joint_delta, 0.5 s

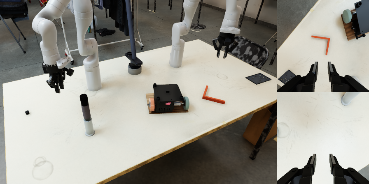R joints -2 10 60 128 -12 48 117, 227 -554 177, 0 0 -100, 74 -67 0, 32. L joints 3 18 -5 88 1 74 38, 488 283 291, 0 0 -100, -71 -70 0, 24. Camera 1190 -627 787, -71 39 -59, 48 88 1

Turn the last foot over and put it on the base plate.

R230659460432325501629506 L500501500498500502500500
